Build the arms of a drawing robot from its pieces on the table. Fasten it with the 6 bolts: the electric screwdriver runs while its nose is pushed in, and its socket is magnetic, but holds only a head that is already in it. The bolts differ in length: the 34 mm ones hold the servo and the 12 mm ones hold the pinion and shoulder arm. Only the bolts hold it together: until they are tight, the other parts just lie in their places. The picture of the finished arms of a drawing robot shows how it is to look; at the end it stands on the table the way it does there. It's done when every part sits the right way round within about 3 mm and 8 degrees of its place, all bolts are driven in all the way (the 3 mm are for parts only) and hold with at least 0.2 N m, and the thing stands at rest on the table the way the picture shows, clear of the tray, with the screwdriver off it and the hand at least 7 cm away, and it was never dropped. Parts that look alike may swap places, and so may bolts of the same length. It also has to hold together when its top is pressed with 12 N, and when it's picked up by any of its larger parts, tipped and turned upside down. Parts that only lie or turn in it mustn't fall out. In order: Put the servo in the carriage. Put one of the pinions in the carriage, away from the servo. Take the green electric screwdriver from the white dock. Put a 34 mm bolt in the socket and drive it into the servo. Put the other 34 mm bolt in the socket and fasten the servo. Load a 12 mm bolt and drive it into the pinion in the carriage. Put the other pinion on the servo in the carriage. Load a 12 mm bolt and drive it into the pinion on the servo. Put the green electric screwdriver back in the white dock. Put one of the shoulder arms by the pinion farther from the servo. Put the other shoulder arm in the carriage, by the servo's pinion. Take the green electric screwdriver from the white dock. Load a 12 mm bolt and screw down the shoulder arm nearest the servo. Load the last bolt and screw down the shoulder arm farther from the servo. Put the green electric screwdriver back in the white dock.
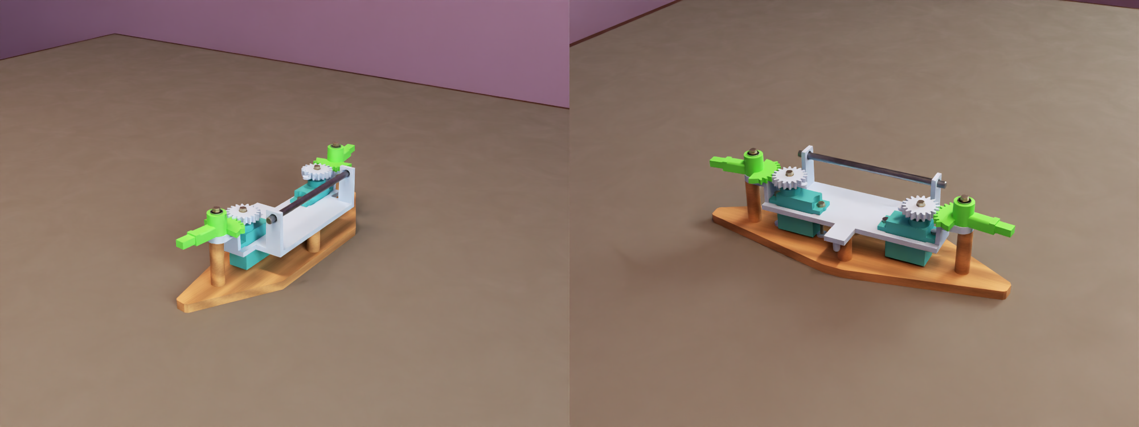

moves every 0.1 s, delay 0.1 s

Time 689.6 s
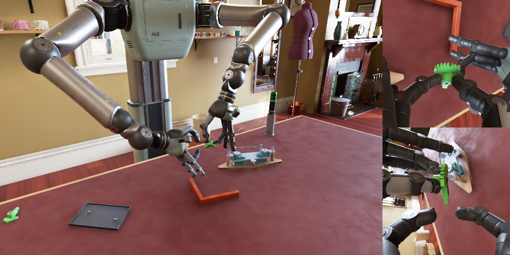C520 R503597453578538550499581441023t500479629i523601631m500519630r477600631e391514432 L516591452465589472413458474011t500516644i523414642m500487645r477422645e585488520

R496498500
hold
hold
hold
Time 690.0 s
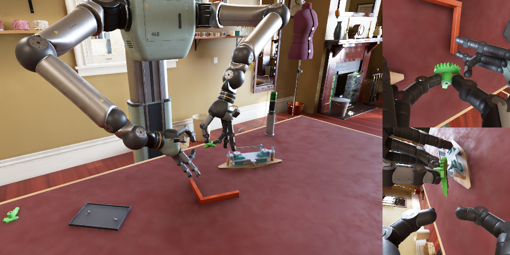C520 R502597452578538550499581441023t500479629i523601631m500519630r477600631e390513432 L516591452465589472413458474011t500516644i523414642m500487645r477422645e585488520

hold
hold
hold
hold
hold
hold
hold
hold
Lm500510496
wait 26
R500498501
R500495501
R499491501500500501500
R496488499501502504500
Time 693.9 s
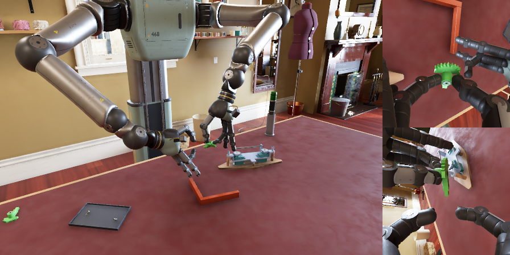C520 R502595452578538551499581441023t500479629i523601631m500519630r477600631e390512432 L516591452465589472413458474011t500516644i523413642m500487645r477422645e585488520

R493487497504504509500
R487489495507507515500
R483491492508510520500
R480495491510512523500
